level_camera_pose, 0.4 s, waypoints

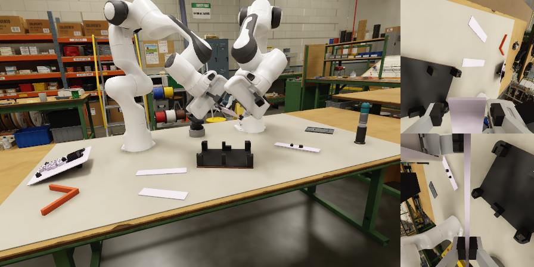R 76 170 948, 67 71 22, -67 71 -23, 3. L 129 175 852, -67 71 -22, -68 -70 -22, 58. Camera 1172, -2 29 96, 100 5 0
R519542487567571522433571477003 L532544463433571478432430478058

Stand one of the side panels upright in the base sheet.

R519542487567571522433571477000 L533542463433571478432430478060
